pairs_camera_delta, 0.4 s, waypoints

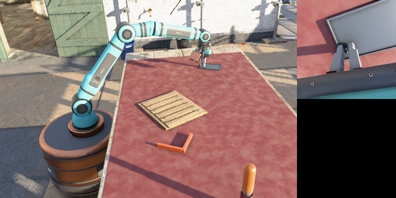R 401 -251 2022, 8 87 49, 89 16 -43, 11. Base. Camera 832, -8 -87 -49

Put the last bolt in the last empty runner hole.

position x=+4 y=+1 z=-1 rotation rx=-0.1 ry=+0.0 rz=+0.0 | base forward=+0 left=+0 turn_left=+0.0
